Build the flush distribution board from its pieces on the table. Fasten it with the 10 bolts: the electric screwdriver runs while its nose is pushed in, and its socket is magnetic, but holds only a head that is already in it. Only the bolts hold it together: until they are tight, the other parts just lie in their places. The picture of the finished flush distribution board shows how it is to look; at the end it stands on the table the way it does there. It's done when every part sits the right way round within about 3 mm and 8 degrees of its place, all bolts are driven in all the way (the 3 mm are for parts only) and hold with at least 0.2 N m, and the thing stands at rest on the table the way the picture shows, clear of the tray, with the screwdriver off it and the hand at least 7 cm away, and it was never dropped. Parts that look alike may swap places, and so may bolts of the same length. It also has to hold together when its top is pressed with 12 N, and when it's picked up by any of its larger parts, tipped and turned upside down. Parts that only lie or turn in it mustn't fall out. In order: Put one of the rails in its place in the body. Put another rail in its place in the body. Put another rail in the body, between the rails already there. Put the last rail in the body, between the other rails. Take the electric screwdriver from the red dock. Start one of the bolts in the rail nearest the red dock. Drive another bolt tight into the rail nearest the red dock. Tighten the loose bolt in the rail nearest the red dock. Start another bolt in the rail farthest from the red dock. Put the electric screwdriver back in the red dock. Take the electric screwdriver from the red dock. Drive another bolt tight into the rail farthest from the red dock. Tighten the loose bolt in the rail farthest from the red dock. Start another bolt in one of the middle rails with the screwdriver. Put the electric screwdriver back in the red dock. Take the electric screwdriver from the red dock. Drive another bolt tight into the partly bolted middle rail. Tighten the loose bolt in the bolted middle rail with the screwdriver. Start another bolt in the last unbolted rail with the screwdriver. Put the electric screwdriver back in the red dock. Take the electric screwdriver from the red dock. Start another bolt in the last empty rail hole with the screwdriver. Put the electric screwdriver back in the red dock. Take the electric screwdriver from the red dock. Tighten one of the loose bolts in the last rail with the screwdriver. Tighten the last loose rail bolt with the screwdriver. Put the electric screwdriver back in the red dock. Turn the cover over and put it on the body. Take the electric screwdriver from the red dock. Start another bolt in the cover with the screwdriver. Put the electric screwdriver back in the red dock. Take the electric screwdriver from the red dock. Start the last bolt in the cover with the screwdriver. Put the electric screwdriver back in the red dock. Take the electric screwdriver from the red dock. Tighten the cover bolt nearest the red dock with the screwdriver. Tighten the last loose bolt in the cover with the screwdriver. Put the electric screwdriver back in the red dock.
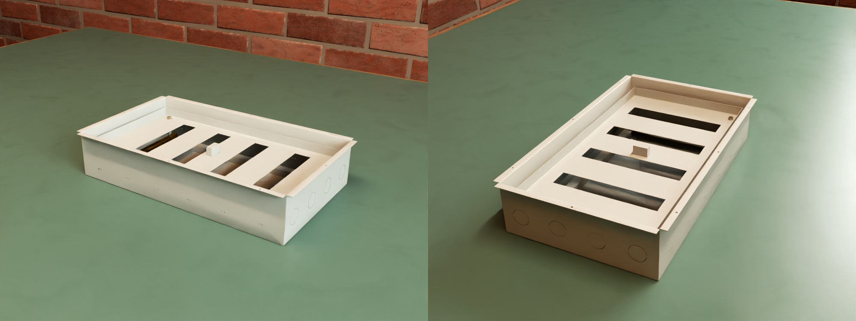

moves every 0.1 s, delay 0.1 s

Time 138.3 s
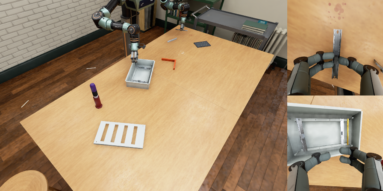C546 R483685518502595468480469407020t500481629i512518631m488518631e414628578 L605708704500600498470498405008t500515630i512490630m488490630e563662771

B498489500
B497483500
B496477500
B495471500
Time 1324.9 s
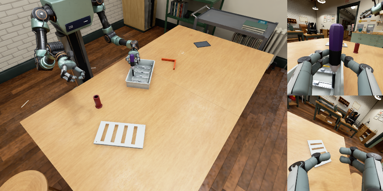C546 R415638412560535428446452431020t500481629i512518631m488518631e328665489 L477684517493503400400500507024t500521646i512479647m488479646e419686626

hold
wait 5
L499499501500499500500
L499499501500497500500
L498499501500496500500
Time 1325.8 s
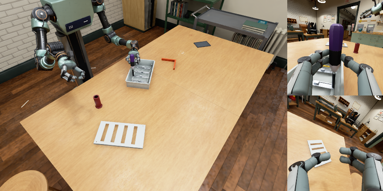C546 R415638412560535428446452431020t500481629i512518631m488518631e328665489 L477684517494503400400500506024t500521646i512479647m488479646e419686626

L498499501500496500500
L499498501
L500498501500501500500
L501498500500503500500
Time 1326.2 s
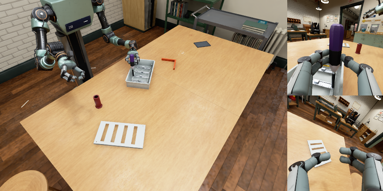C546 R415638412560535428446452431020t500481629i512518631m488518631e328665489 L476684517499504400400500501024t500521646i512479647m488479646e416687626

L500497500500503500500
L499496501500502500500
L499495501
L499495501499501500500
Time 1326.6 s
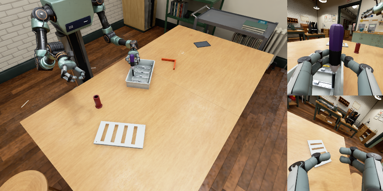C546 R415638412560535429446452431020t500481629i512518631m488518631e328665489 L477684516495504400400500505024t500521646i512479647m488479646e418686626

L499495501
L500498501
hold
hold
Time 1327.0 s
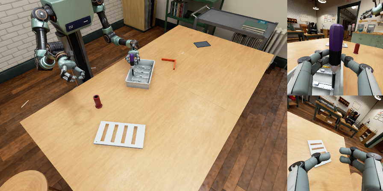C546 R415638412560535428446452431020t500481629i512518631m488518631e327665489 L477683516494503400400500506024t500521646i512479647m488479646e418686626

hold
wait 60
L499497501
L499494501
L499489501
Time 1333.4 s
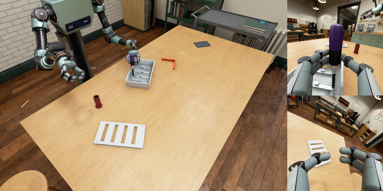C546 R415638412560535428446452431020t500481629i512518631m488518631e327665489 L477683516494504400400500506024t500521646i512479647m488479646e418686626

L500481501
L500474501500500499500
L500467500
L500466500500500498500
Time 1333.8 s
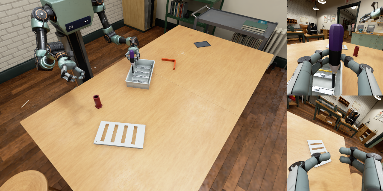C546 R415638412560535428446452431020t500481629i512518631m488518631e327665489 L477674516494504400400500506024t500521646i512479647m488479646e419686626

L500472501
L500482502499500500500
L499489502499500501500
L499495502
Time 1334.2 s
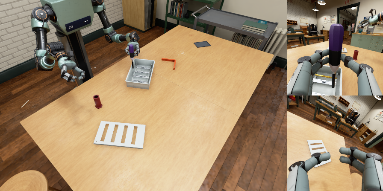C546 R415638412560535428446452431020t500481629i512518631m488518631e327665489 L477664516494503400400501506024t500521646i512479647m488479646e422685624

L499498502500500501500
hold
hold
hold
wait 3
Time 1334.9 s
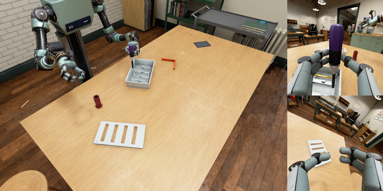C546 R415638412560535428446452431020t500481629i512518631m488518631e327665489 L477664516494504400400500506024t500521646i512479647m488479646e422685625

hold
R499496501 L499496501
R499489501e502491500 L499489501e501490498
R499482501e501482501 L500481501t500477490e501481499
R499478502e501479501 L499477501e501477499
R499480502e502481501 L499479501e501480499
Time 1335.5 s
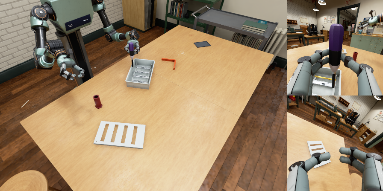C546 R415634412560535428446452431020t500481629i512518631m488518631e327661489 L477660516494504400400500506024t500521645i512479647m488479646e422681625

R499485502 L499485501
Le501494499
hold
hold
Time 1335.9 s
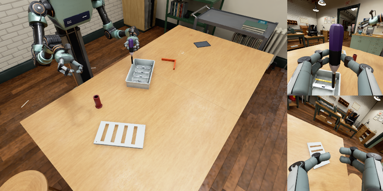C546 R415628412560535429446452431020t500481629i512518631m488518631e327656489 L477654516494504400400500506024t500521645i512479647m488479646e422675624

hold
R499498501
hold
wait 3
B501496500
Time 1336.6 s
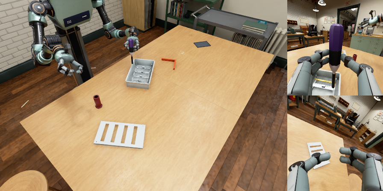C546 R415628412560535428446452431020t500481629i512518631m488518631e327656489 L477654516494504400400500506024t500521645i512479647m488479646e422675624

B502487500
B504475500
Li500520492 B507464500
B509455499
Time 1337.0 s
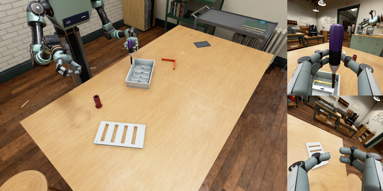C546 R413627409560535428446451431020t500481629i512518631m488518631e325656484 L475654513494503400400500506024t500521645i512479647m488479646e419675620

B509448499
B510442500
B511439500
R499498502 B512436499
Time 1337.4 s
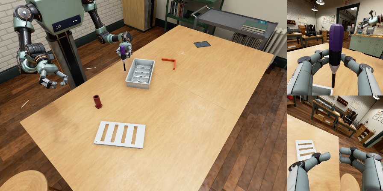C546 R400628387560535428446452431020t500481629i512518631m488518631e313656464 L462654492494504400400500506024t500521645i512479647m488479646e408675600

B512437499
B512438500
B511443500
B509449500
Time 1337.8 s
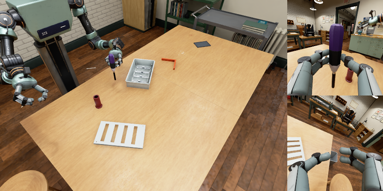C546 R386628362560535428446452431020t500481629i512518631m488518631e299656440 L448654466494504400400500506024t500521645i512479647m488479646e393675575

B508455500
B506464499
B504475499
B503486500
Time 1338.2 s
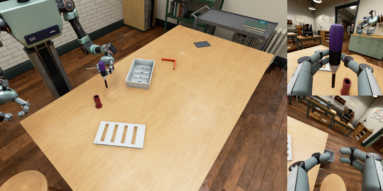C546 R375628344560535428446452431020t500481629i512518631m488518631e288656422 L437654449494504400400500506024t500521645i512479647m488479646e383675558

hold
hold
hold
hold
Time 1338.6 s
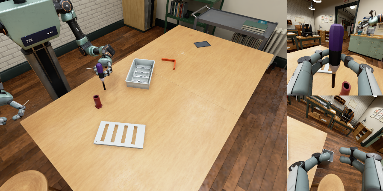C546 R374628342560535428446452431020t500481629i512518631m488518631e286656419 L436654446494504400400500506024t500521645i512479647m488479646e381675555

hold
hold
hold
hold
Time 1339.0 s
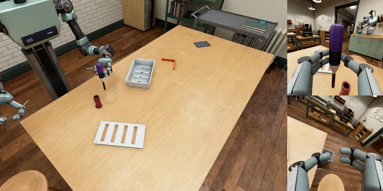C546 R373628341560535428446452431020t500481629i512518631m488518631e286656419 L435654446493504400400500507024t500521645i512479647m488479646e381675554

L500498502
hold
hold
hold
hold
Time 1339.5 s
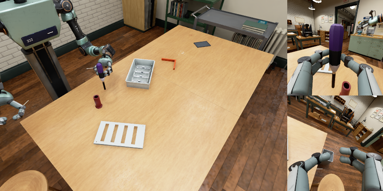C546 R373628342560535428446452431020t500481629i512518631m488518631e286656419 L436654446493504400400500507024t500521645i512479647m488479646e381675554

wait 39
L498498501
L494498501500502499500
L489497501500504499500
L483496498500508498500
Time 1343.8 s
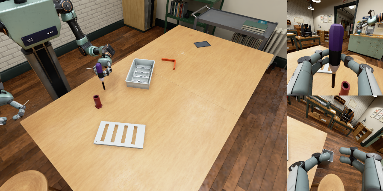C546 R373628342560535428446452431020t500481629i512518631m488518631e286656419 L434654446492504400400501508024t500521645i512479647m488479646e381675554

L478496493500512498500
L477499489499514499500m500518493
L478504488498514501500
L484507491499510502500
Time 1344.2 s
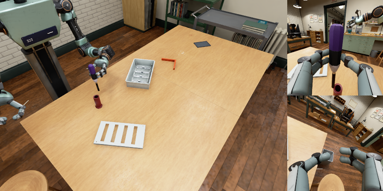C546 R373628342560535428446452431020t500481629i512518631m488518631e286656419 L425654442474503403403503526024t500521645i512479646m488479646e381674549

L491507495500505502500
L496503498500502501500
L498500501
hold
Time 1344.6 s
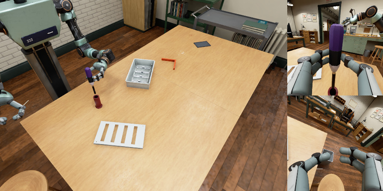C546 R373628342560535428446452431020t500481629i512518631m488518631e286656419 L421657439467502406406501533024t500521646i512480646m488479646e381673546

hold
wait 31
L499500501
L499503501
L499508501
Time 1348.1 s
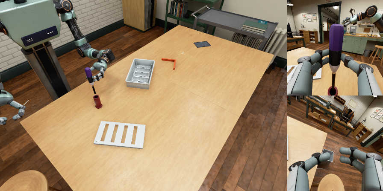C546 R373628342560535428446452431020t500481629i512518631m488518631e286656419 L421657440467502406406501533024t500521646i512480646m488479646e380673546

L500515501
L500521501
L499527501
L499529501
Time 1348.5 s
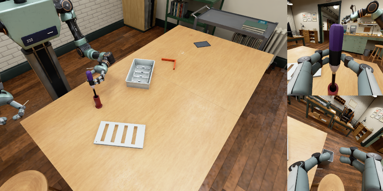C546 R373628342560535428446452431020t500481629i512518631m488518631e286656419 L421664439467502406406501533024t500521646i512480646m488479646e380674546

L499529501
L499527502
L499521502
L500514501
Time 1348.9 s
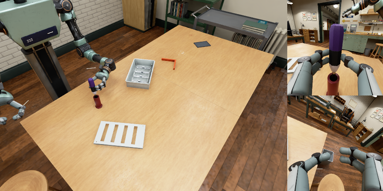C546 R373628342560535428446452431020t500481629i512518631m488518631e286656419 L420677439467502406406501533024t500521646i512480646m488479646e379674547

L500508501
L500503501
hold
hold
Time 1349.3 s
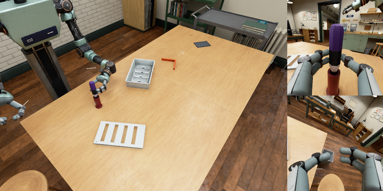C546 R373628342560535428446452431020t500481629i512518631m488518631e286656419 L421682439467502406406501533024t500521646i512480646m488479646e379674547

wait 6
L499499501
L499500501
L499501502
L500503502
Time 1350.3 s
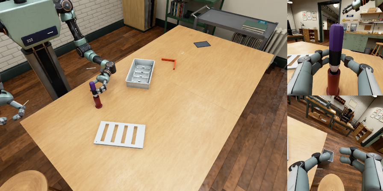C546 R373628342560535428446452431020t500481629i512518631m488518631e286656419 L421683439467503406406501533024t500521646i512480646m488479646e379674547

L500504502
L500505501
L499505501
L499503501
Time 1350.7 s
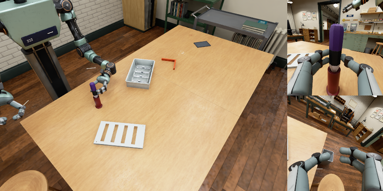C546 R373628342560535428446452431020t500481629i512518631m488518631e286656419 L421685440467503406406501533024t500521646i512480646m488479646e379674547

L499501501i500519493m500517494
Lt500478491i500518493
L500500502t500489496i500509497m500509497
Lt500500499i500501500m500501500
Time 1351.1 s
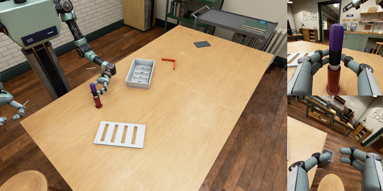C546 R373628342560535428446452431020t500481629i512518631m488518631e286656419 L421686439467502406406501533024t500521646i512480646m488479646e379674547

Lt500501500i500499500m500499500
L499500501t500502500i500497500m500497500
Lt500503500i500496500m500497500
Lm500497500
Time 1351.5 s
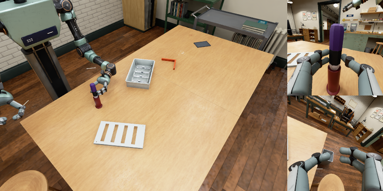C546 R373628342560535428446452431020t500481629i512518631m488518631e286656419 L421686440467502406406501533029t500523646i512477647m488477646e379674547

Lt500503500
Lm500499500
Lt500508500i500493500m500493500
Lt500509500i500491500m500491500
hold
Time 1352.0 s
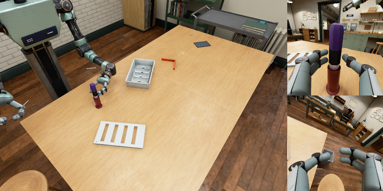C546 R373628342560535428446452431020t500481629i512518631m488518631e286656419 L421686440467502406406501533037t500528646i512474647m488474646e379674547

hold
hold
hold
Lt500506500i500494500m500494500
hold
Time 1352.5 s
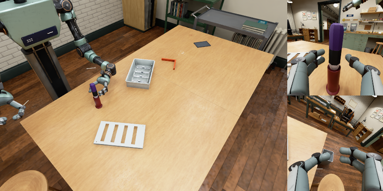C546 R373628342560535428446452431020t500481629i512518631m488518631e286656419 L421686440467502406406501533052t500535646i512466647m488466646e379674547

hold
hold
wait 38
L500499502
L501499503
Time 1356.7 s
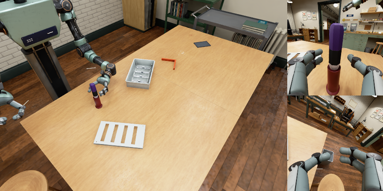C546 R373628342560535428446452431020t500481629i512518631m488518631e286656419 L421686440467502406406501533063t500541646i512460647m488460646e379674547

L501500502501501499500
hold
L499500499
L498500498
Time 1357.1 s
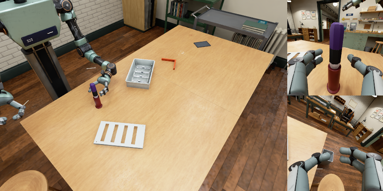C546 R373628342560535428446452431020t500481629i512518631m488518631e286656419 L421687440466504406406501534063t500541646i512460647m488460646e380674547

L498499497500500499500
L499499498
hold
hold
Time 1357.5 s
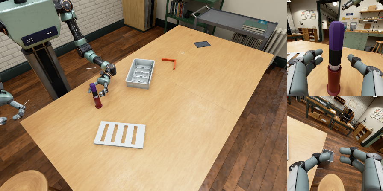C546 R373628342560535428446452431020t500481629i512518631m488518631e286656419 L421687439466504406406502534063t500541646i512460647m488460646e380674546

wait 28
Lt500495500i500505500m500505500
hold
Lt500495500i500505500m500505500
Lt500495500i500505500m500505500
Lt500495500i500505500m500505500
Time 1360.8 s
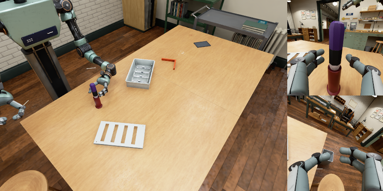C546 R373628342560535428446452431020t500481629i512518631m488518631e286656419 L421687439466504406406502534054t500536646i512465647m488465646e380674546

Lt500495500i500505500m500505500
Lt500495500i500505500m500505500
Lt500495500i500506500m500505500
Lt500494500i500506500m500505500
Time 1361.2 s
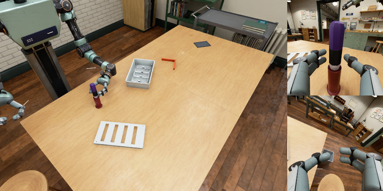C546 R373628342560535428446452431020t500481629i512518631m488518631e286656419 L421687439466504406406502534042t500530646i512471647m488470646e380674546

Lt500494500i500506500m500505500
Lt500494500i500506500m500505500
Lt500494500i500506500m500505500
Lt500494500i500506500m500504500
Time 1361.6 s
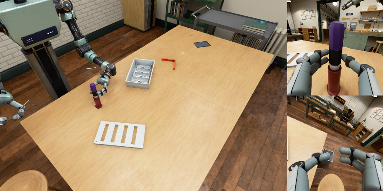C546 R373628342560535428446452431020t500481629i512518631m488518631e286656419 L421687439466504406406502534029t500523646i512477647m488476646e380674546

Lt500500499i500501499m500504500
Lt500497499i500503499m500501500
Lt500488496i500509497m500507498
Lt500479492i500515495m500513496
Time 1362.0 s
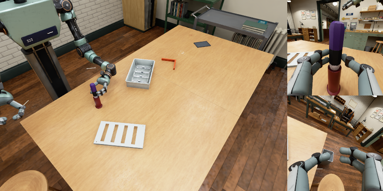C546 R373628342560535428446452431020t500481629i512518631m488518631e286656419 L421687439466504406406502534028t500523646i512478647m488478647e380674546

L499499501t500474489i500520493m500518494
hold
Lm500517494
Lt500477490
hold
hold
hold
hold
hold
hold
hold
hold
hold
hold
hold
hold
hold
hold
hold
hold
hold
Lm500518493
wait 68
L500497501
L500495501
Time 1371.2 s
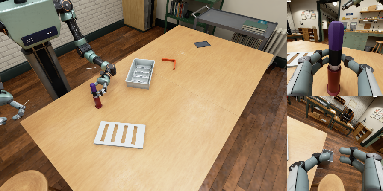C546 R373628342560535428446452431020t500481629i512518631m488518631e286656419 L420687439466504406406502534024t500521645i512479647m488479646e380674546

L500490501
L500485501
L499479502
L499473502
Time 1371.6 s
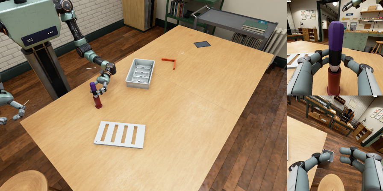C546 R373628342560535428446452431020t500481629i512518631m488518631e286656419 L421684438466504406406502534024t500520645i512479647m488479646e379674546

L499468502
L499466502
L499463501
L500463501499500499500
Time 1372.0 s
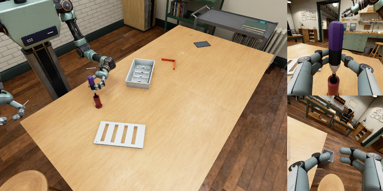C546 R373628342560535428446452431020t500481629i512518631m488518631e286656419 L420671439466504406406502534024t500520645i512479647m488479646e379674546

L500466501497501498500
L500470501494501496500
L500477501492500495500m500519493
L500484501491500496500
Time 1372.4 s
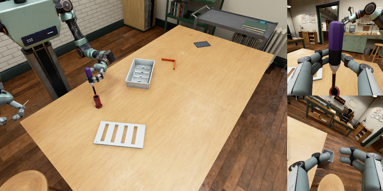C546 R373628342560535428446452431020t500481629i512518631m488518631e286656419 L420657439466501406406506534024t500520645i512479647m488479646e381673545

L499491501492500497500
L499496501494500499500
Lm500519492
hold
